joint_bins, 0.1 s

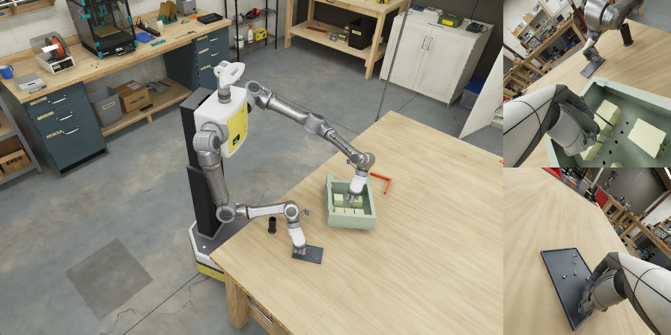R joints 14 13 -21 92 -18 -89 71, 603 -295 6, 0 0 -100, 67 -75 0, 0, tips 19 44 121, 20 57 122, 7 48 69, -11 46 61. L joints 69 19 -54 44 93 -70 -67, 765 56 124, 5 7 -100, 7 100 7, 22, tips 15 -31 133, 27 -69 134, 7 -69 134, -11 -46 61. Torso joints 774. Base. Camera 844 -1337 1554, -32 66 -68, 91 42 -1

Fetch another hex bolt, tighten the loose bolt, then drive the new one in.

129 128 128 128 128 128 128 0 128 128 128 128 128 128 128 128 128 128 128 128 128 128 128 128 128 128 128 16 128 128 128 128 128 128 128 128 128 128 128 128 128 128 128 128
